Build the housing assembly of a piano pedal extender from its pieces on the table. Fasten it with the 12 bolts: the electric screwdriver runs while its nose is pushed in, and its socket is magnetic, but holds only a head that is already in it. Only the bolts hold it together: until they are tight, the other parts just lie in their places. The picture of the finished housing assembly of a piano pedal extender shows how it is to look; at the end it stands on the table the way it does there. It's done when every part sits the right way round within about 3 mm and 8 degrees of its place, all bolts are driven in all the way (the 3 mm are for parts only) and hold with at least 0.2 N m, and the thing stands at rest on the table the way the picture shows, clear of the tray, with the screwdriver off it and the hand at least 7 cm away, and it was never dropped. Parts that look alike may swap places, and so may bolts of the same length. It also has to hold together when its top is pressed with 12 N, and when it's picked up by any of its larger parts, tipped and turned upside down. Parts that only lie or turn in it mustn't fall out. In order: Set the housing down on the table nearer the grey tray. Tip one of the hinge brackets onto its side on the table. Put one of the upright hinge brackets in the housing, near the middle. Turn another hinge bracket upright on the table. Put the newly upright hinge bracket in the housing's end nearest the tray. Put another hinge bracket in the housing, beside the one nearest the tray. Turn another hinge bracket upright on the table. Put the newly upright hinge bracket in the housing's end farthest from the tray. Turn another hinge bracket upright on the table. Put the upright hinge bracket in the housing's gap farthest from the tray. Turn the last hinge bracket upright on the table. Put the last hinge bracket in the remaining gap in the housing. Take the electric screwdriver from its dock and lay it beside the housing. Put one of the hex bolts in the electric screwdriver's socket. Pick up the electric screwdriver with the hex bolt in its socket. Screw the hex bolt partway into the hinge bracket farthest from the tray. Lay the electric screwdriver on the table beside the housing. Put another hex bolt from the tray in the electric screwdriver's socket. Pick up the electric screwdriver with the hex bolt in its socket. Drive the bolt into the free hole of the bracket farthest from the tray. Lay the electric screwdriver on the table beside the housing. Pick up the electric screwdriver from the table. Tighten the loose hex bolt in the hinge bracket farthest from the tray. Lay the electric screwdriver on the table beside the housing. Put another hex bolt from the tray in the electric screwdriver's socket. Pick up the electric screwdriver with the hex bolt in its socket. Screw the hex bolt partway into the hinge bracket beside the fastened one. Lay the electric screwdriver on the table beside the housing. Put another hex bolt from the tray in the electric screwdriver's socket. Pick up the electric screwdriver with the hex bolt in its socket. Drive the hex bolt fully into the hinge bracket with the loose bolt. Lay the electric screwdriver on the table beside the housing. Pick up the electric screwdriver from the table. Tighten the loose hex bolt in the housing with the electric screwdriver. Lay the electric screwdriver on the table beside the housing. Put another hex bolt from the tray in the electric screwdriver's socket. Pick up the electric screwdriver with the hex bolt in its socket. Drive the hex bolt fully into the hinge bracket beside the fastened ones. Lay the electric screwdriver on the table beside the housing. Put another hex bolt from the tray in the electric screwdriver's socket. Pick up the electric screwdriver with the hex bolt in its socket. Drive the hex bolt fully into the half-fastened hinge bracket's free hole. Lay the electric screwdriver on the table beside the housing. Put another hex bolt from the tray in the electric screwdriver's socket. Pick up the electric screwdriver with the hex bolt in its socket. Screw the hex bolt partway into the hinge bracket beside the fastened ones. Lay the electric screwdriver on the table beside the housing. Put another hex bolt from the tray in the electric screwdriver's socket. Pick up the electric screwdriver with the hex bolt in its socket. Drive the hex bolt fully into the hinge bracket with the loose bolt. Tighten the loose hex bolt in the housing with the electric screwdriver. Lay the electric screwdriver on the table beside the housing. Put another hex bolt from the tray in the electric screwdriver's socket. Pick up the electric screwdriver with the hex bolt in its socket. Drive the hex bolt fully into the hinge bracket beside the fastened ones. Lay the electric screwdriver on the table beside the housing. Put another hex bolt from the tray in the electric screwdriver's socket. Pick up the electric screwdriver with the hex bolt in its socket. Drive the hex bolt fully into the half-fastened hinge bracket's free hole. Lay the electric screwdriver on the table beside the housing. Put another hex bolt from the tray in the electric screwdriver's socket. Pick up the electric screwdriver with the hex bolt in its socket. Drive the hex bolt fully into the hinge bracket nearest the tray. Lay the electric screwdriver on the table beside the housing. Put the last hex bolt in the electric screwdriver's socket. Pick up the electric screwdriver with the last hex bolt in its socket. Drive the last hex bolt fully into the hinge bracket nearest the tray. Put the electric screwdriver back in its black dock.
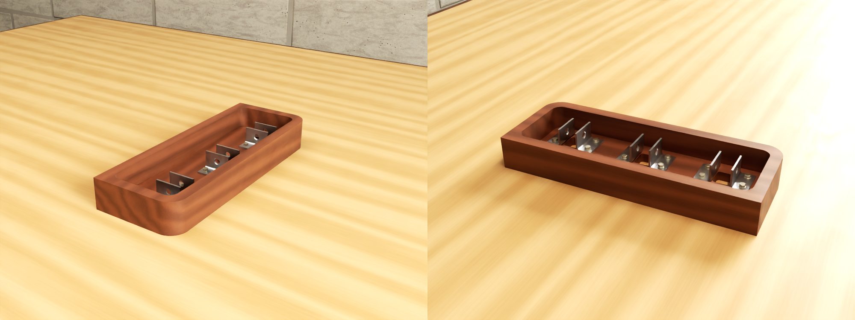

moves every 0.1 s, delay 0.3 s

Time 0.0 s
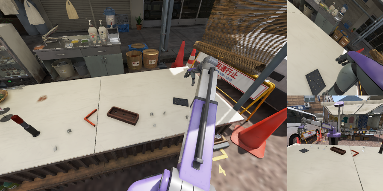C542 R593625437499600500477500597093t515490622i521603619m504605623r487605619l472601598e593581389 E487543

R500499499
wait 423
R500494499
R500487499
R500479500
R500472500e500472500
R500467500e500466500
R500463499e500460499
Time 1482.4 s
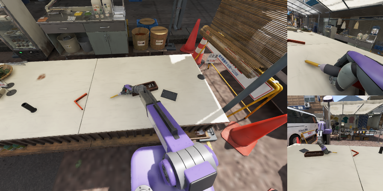C554 R449718416445583493449474582013t515532621i521562622m504559621r488558620l473559608e500675377 E495554

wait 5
R500497499
R500488500
R502476502500499500500
R509464506501498497500l500499500
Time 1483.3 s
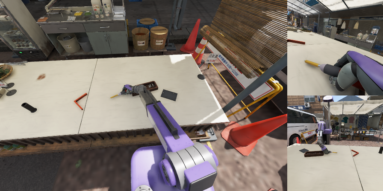C554 R449718416445583493449474582013t515532621i521562623m504559621r488557620l473559608e500675377 E495554

R517458510503496493500
R524457516505493488500
R528460519506492486500
R529465521507491485500t503512496
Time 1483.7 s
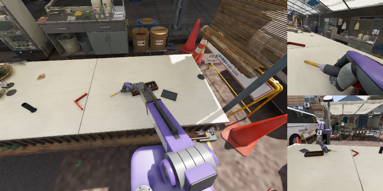C554 R451709418447585493447474581013t514532621i521562623m504559621r488557620l473559608e501669378 E495554

R527468521508491484500
R525471520508490484500
R522474518509490484500
R519476515509490485500
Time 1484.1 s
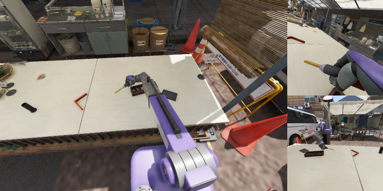C554 R461696425464593495435479573013t514532621i521562623m504558621r488557620l473558608e505652384 E495554

R518478512510491485500t503513496
R517479510510491486500i499491498
R516480509511490486500
R515481509511490486500t503512496
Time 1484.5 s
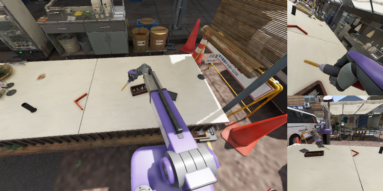C554 R470687432484599503422486561013t515532621i522562623m504558621r488557620l473558608e507639391 E495554

R515481508512491486500
R515484505512491487500
R515486503512491487500
R516488501513490488500
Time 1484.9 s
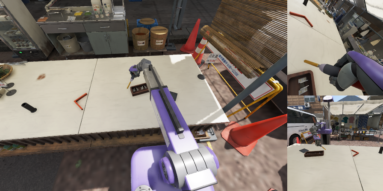C554 R476680437501599516413493549013t515532621i521562623m504558621r488557620l473558608e507631393 E495554

R517489501513490488500
R520491500513490488500
R523493500514491489500
R527496499514491490500t503513495
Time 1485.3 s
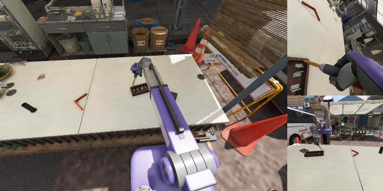C554 R482676439514593534407501537013t515532621i521561623m504558621r488557620l473558608e508626390 E495554

R531498499514491490500
R531502500512492491500
R529506501510494493500t501512496
R521510501506496496500
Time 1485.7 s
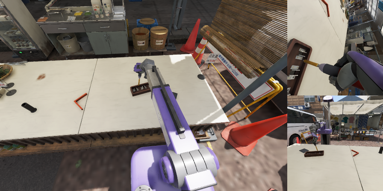C554 R492674440521583552404508527012t516533621i521561622m504558621r488557620l473558608e512626385 E495554

R514511500504498498500
hold
R502502499
hold
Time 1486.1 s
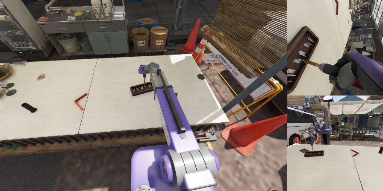C554 R501677441523574563403513520012t516533621i521561622m504558621r488557620l473558608e520630381 E495554

hold
hold
hold
hold
hold
